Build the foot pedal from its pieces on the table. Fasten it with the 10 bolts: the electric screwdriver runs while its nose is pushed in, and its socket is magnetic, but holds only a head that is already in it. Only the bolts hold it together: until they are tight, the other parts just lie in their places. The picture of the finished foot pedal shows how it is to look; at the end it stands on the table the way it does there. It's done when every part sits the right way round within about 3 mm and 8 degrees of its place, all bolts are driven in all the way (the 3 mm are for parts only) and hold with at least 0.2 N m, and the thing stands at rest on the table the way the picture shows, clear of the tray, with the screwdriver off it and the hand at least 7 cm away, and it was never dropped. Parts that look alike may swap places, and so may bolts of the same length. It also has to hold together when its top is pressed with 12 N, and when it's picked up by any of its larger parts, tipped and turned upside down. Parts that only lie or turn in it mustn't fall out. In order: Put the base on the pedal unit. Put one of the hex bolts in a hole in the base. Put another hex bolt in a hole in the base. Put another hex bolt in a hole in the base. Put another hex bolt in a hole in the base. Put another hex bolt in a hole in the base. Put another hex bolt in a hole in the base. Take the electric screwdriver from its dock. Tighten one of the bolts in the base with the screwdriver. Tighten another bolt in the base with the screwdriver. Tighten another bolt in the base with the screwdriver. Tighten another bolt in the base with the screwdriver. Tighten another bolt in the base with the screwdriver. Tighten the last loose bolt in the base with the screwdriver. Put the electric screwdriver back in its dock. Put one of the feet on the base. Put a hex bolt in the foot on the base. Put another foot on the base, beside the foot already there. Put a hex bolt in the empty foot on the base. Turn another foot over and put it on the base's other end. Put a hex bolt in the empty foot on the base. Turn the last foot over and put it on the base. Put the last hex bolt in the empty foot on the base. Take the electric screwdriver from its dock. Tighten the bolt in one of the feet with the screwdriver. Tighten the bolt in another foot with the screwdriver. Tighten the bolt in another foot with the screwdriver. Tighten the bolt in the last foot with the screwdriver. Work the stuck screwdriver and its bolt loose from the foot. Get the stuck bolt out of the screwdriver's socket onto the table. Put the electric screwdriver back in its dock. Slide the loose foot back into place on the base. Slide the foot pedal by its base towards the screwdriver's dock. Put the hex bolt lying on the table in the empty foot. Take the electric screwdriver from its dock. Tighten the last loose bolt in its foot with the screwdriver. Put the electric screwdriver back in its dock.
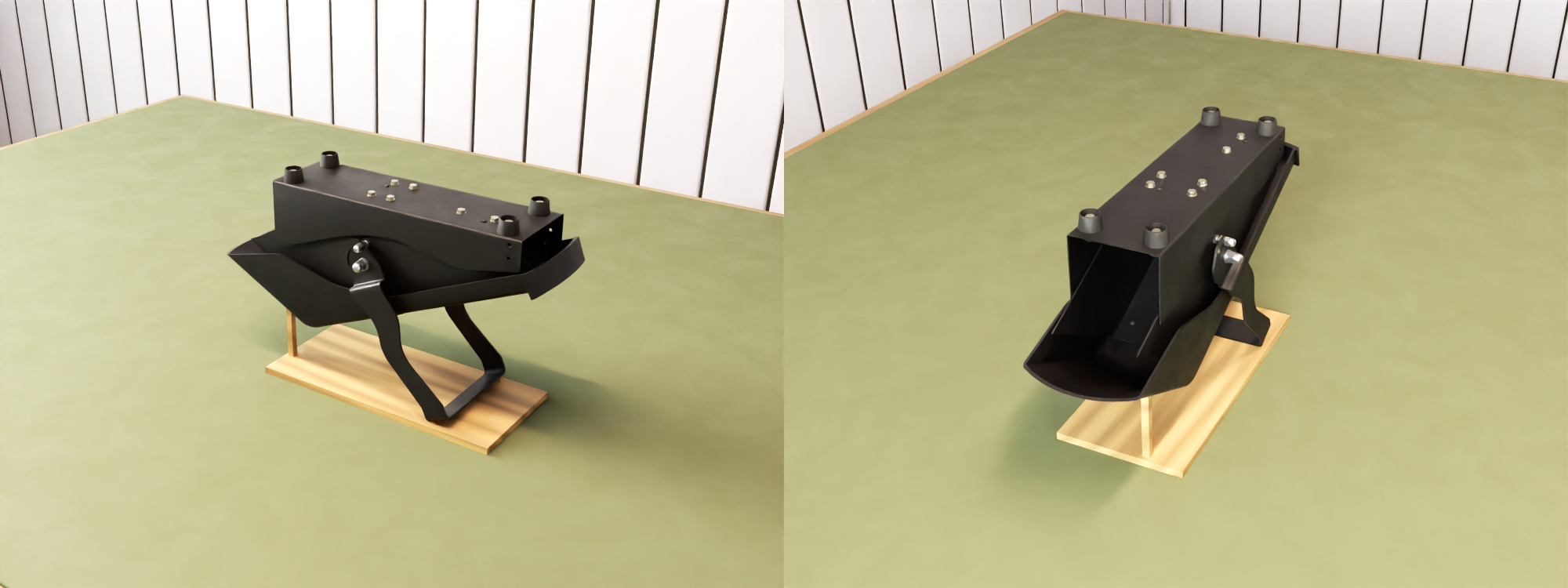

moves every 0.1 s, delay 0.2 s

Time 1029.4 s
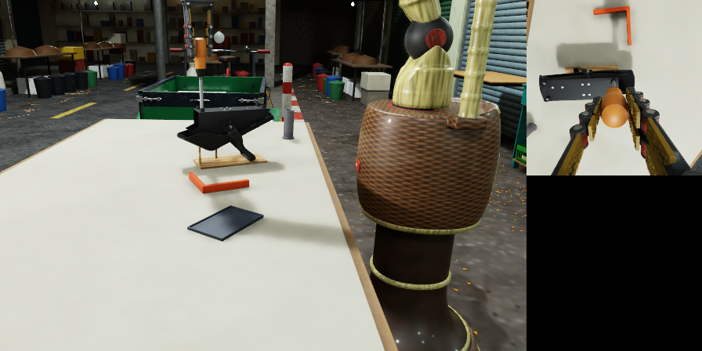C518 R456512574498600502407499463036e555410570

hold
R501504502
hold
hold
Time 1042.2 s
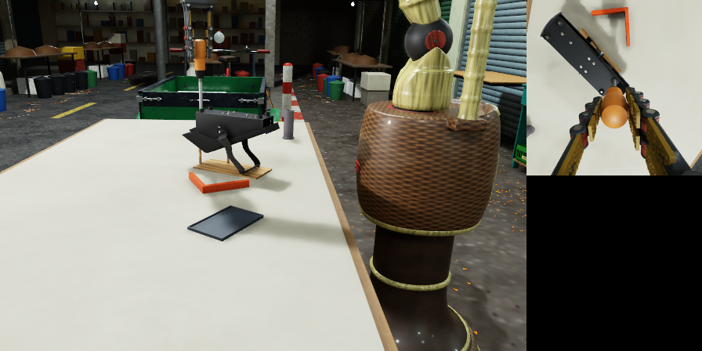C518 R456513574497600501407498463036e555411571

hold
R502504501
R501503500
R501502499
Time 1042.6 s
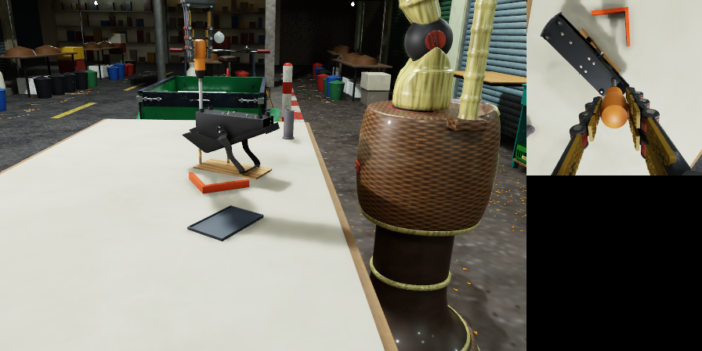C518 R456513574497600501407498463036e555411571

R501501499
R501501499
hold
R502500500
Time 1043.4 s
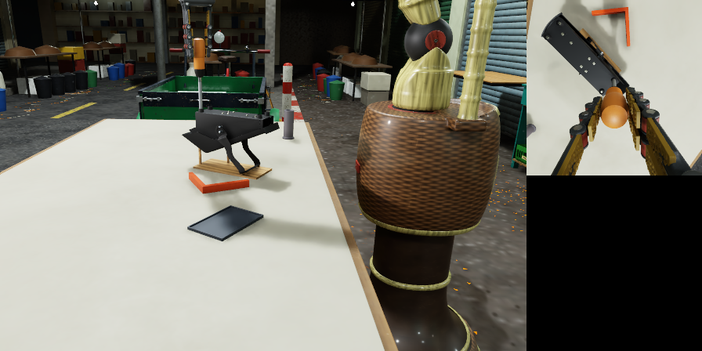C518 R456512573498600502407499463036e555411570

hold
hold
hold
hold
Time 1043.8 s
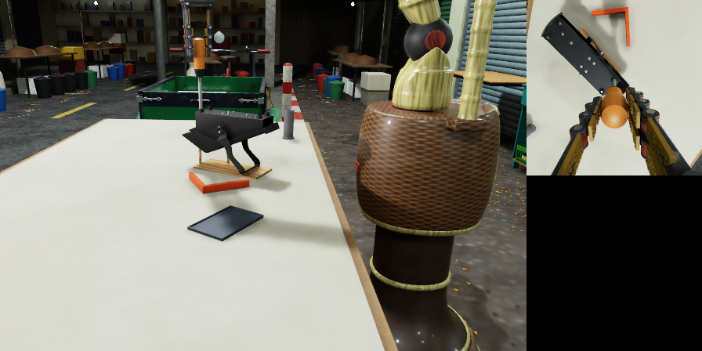C518 R456512573498600502407499463036e555411570

hold
hold
hold
hold
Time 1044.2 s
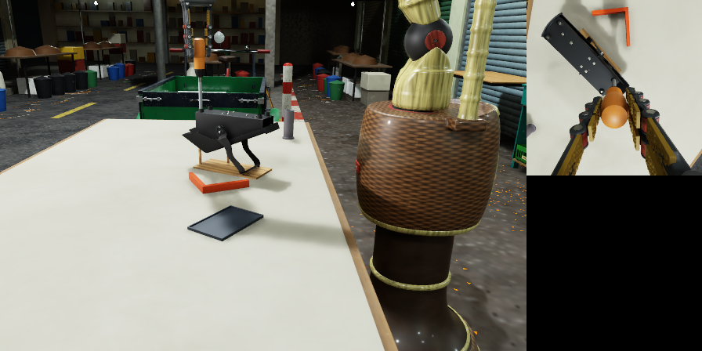C518 R456512573498600502407499463036e555411570

hold
hold
hold
hold
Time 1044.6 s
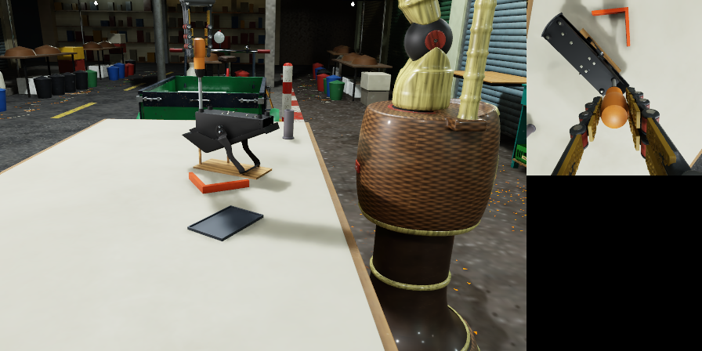C518 R456512573498600502407499463036e555411570

hold
hold
hold
hold
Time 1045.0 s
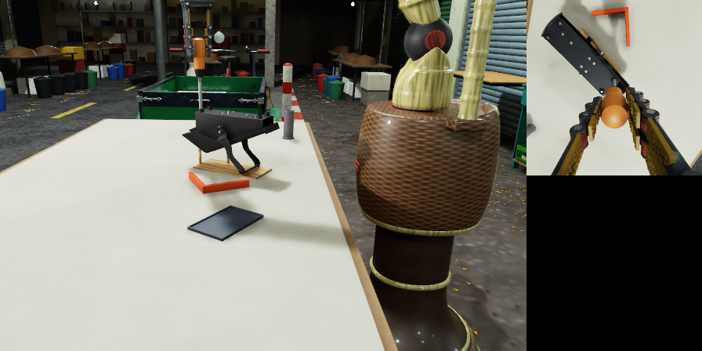C518 R456512573498600502407499463036e555411570

hold
hold
hold
hold
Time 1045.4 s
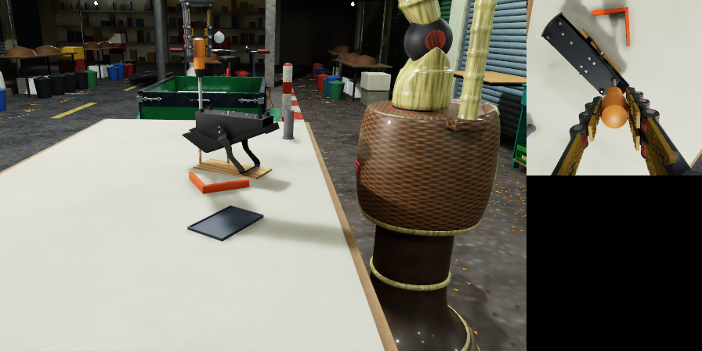C518 R456512573498600502407499463036e555411570

hold
hold
hold
hold
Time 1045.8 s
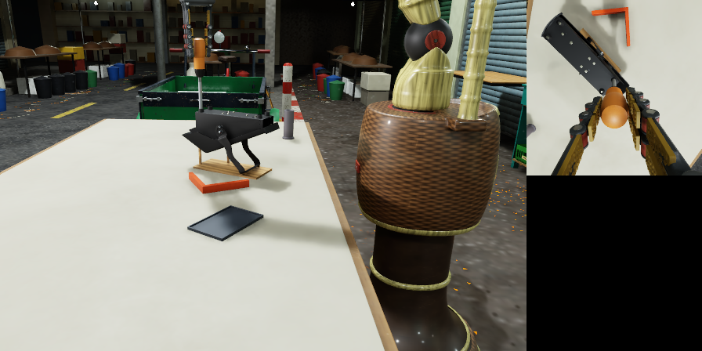C518 R456512573498600502407499463036e555411570

hold
hold
hold
hold
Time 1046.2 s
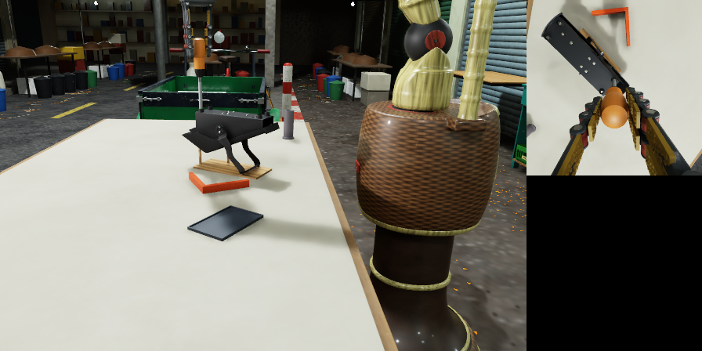C518 R456512573498600502407499463036e555411570

hold
hold
hold
hold
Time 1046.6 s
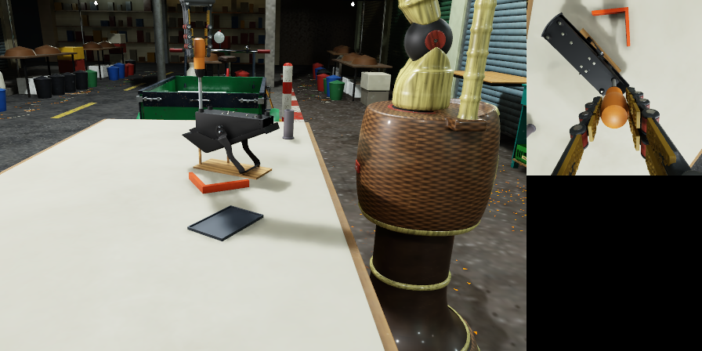C518 R456512573498600502407499463036e555411570

hold
hold
hold
hold
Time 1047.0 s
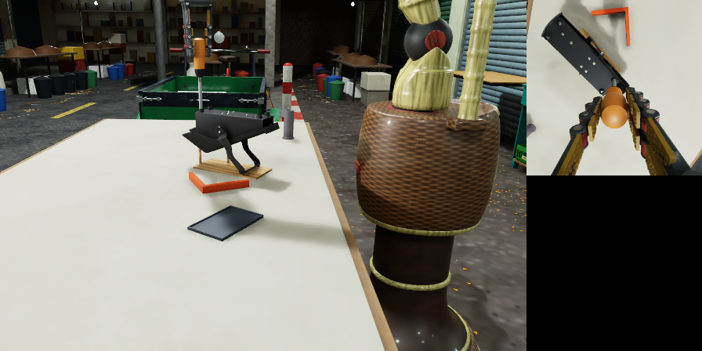C518 R456512573498600502407499463036e555411570

hold
hold
hold
hold
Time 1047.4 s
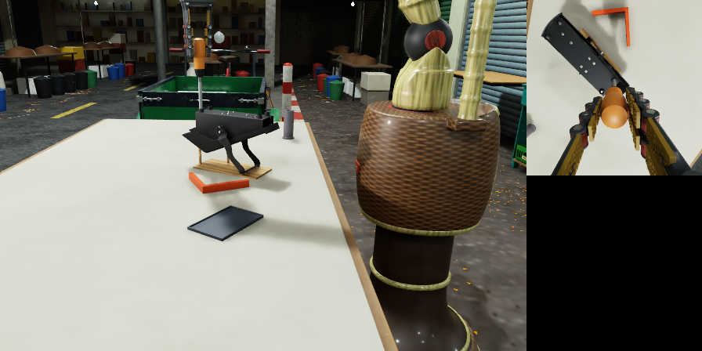C518 R456512573498600502407499463036e555411570

hold
hold
hold
hold
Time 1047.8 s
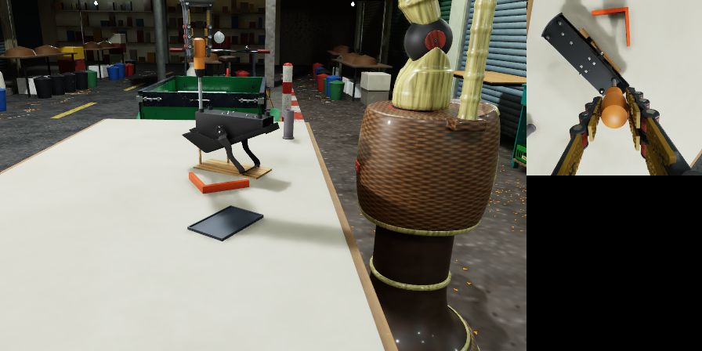C518 R456512573498600502407499463036e555411570

hold
hold
hold
hold
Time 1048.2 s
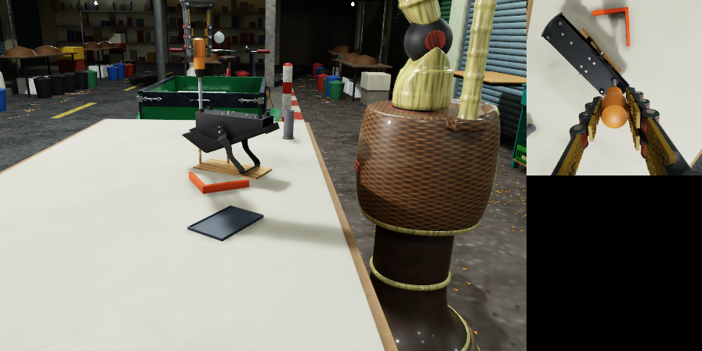C518 R456512573498600502407499463036e555411570

hold
hold
R502499501
R502498500
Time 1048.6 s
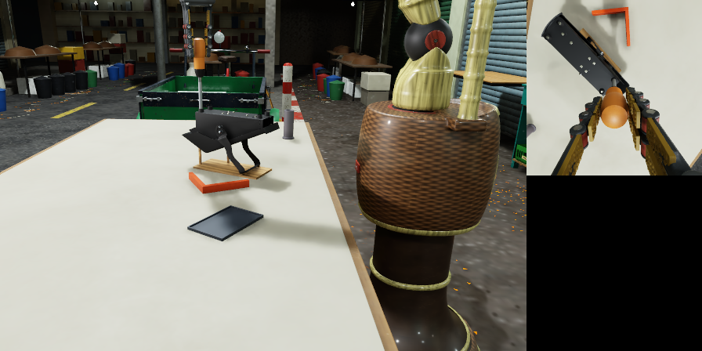C518 R456512573498600502407499463036e555411570

hold
hold
hold
hold
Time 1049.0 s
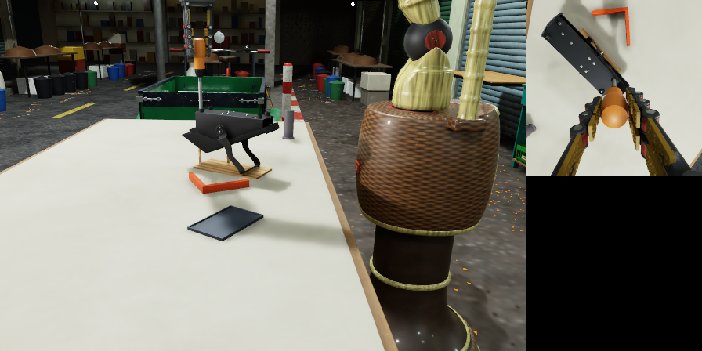C518 R456512573498600502407499463036e555411570

hold
hold
hold
hold
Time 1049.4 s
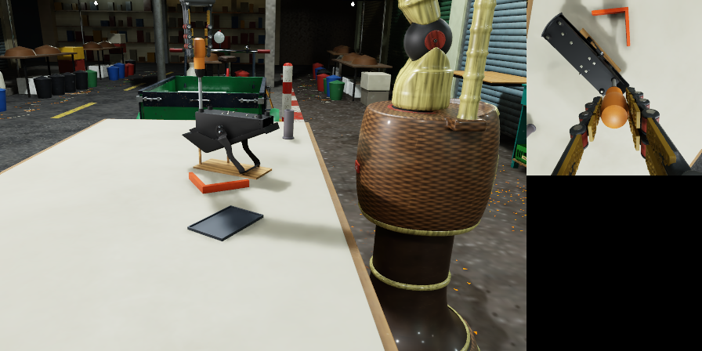C518 R456512573498600502407499463036e555411570

hold
hold
hold
hold
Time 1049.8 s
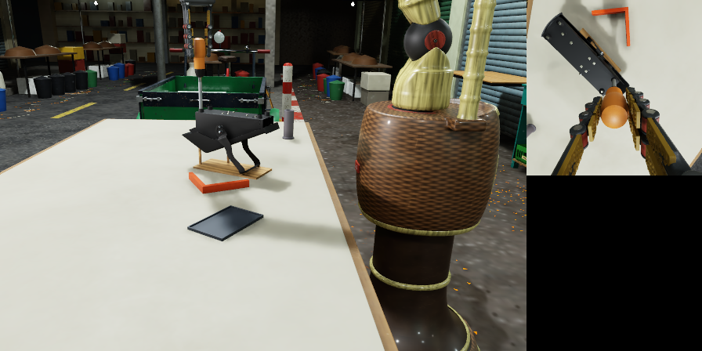C518 R456512573498600502407499463036e555411570

hold
R502497501
hold
R502496501
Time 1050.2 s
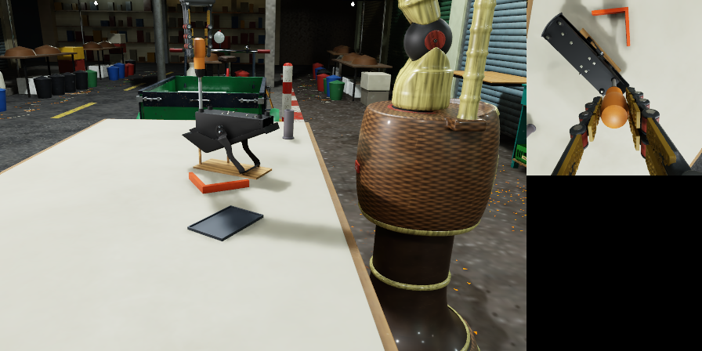C518 R456512573498600502407499463036e555411570

hold
hold
hold
hold
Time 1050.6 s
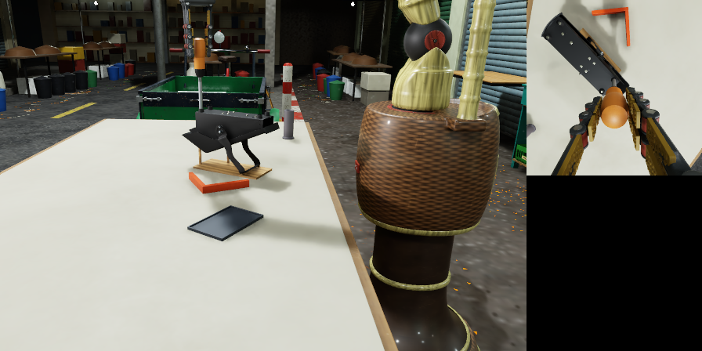C518 R456512573498600502407499463036e556411570

hold
hold
hold
hold
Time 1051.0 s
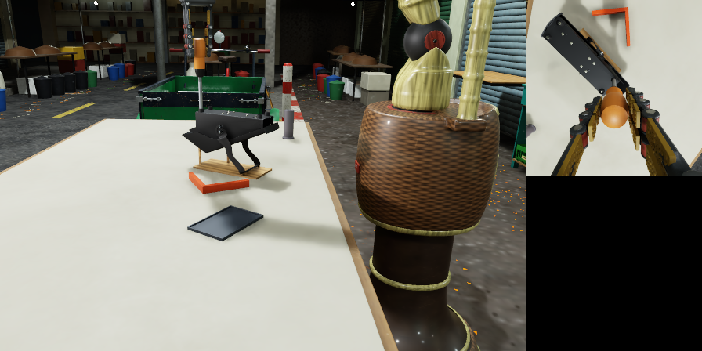C518 R456512573498600502407499463036e556411570

hold
R501495501
R501494501
hold
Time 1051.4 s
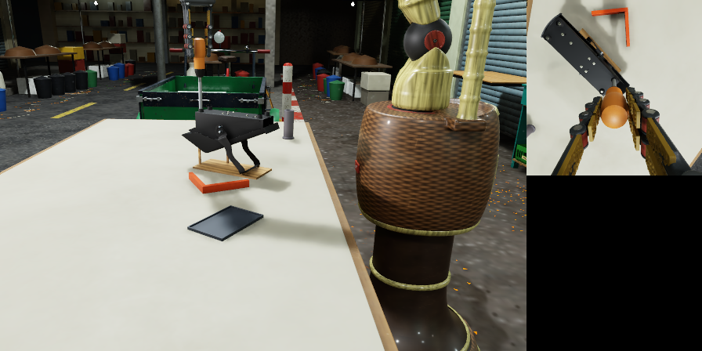C518 R456512573498600501407498463036e556411570

hold
R502494501
hold
hold
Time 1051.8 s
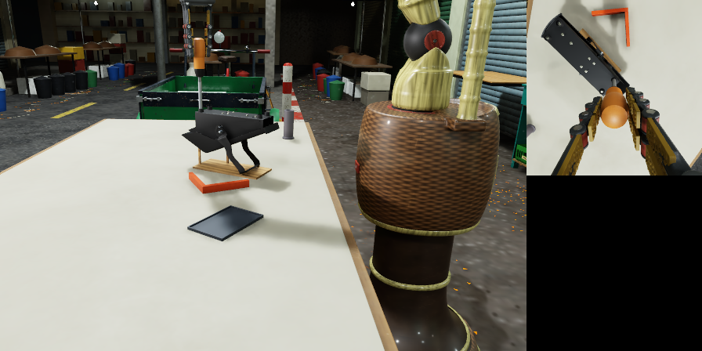C518 R456512573498600502407498463036e556411570

hold
hold
hold
hold
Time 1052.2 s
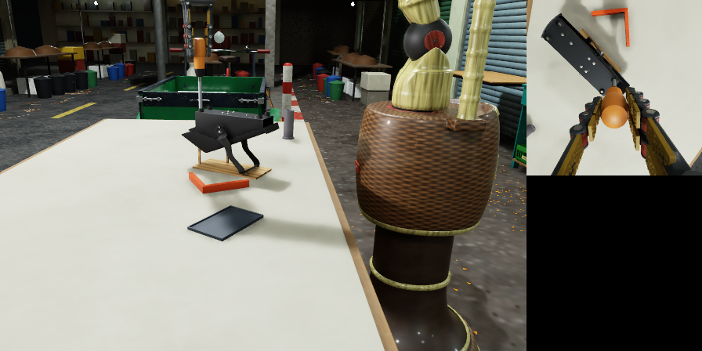C518 R456512573498600502407499463036e556410570

hold
hold
hold
hold
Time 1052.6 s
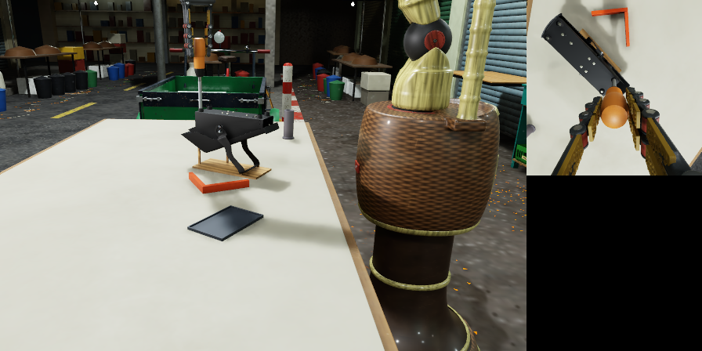C518 R456512573497600502407498463036e556410570

hold
hold
hold
hold
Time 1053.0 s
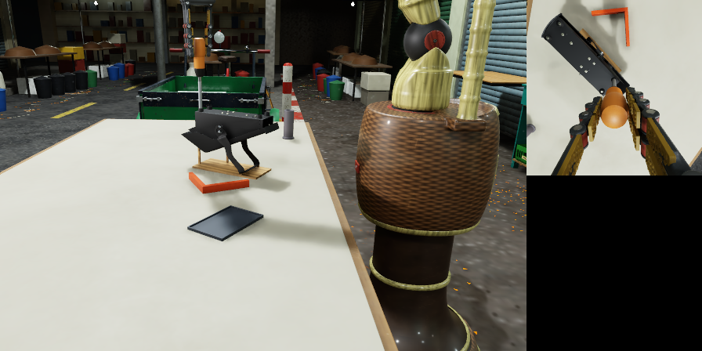C518 R456512573497600502407498463036e556410570

hold
hold
hold
hold
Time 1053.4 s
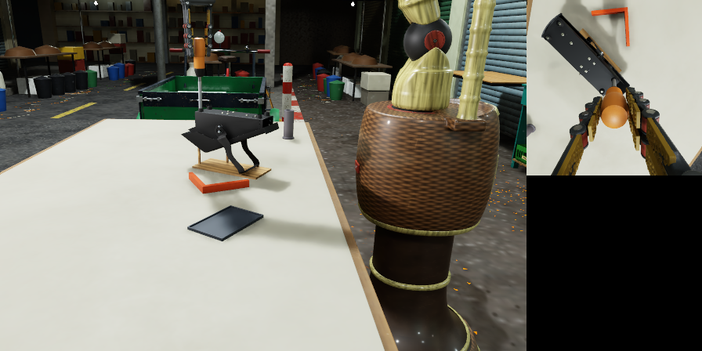C518 R456512573497600502407498463036e556410570

hold
hold
hold
hold
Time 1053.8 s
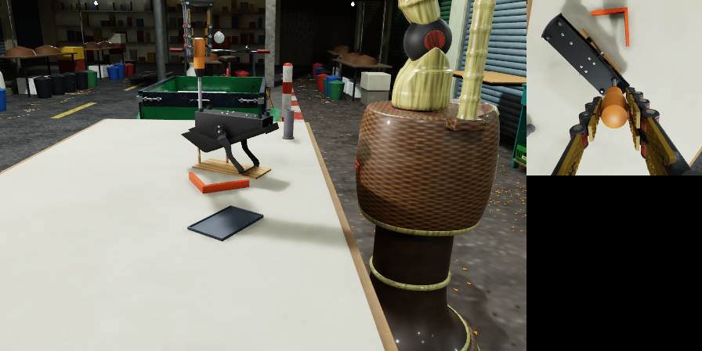C518 R456512573497600502407498463036e556410570

hold
hold
hold
hold
